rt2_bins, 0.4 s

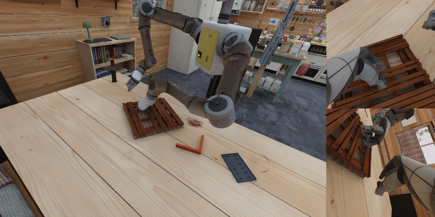R 618 -28 105, 63 13 -76, 14 95 27, 1, tips 18 38 122, 19 63 124, 7 47 80, -11 44 71. L 516 142 51, -31 -42 -85, -89 -19 41, 7, tips 17 -34 122, 18 -67 123, 7 -47 78, -11 -43 70. Base. Camera 647 894 605, -25 -78 -57, -97 24 9

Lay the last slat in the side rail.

0 128 128 128 128 128 128 252 128 128 128 128 128 128 128 128 128 128 128 128 128 128 130 128 128 128 237 128 128 128 128 128 128 128 128 129 128 128 129 128 128 128
